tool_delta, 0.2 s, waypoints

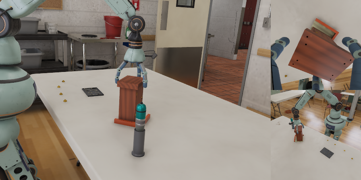R 10 307 1141, 1 100 1, -33 1 -94, 134, tips 0 -75 146, 65 37 147, -65 37 147. Base. Camera 494, 2 29 96, 100 -6 0

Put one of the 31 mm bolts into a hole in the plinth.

R500500500500500500506t500498500i502501500m498501500 B500500500
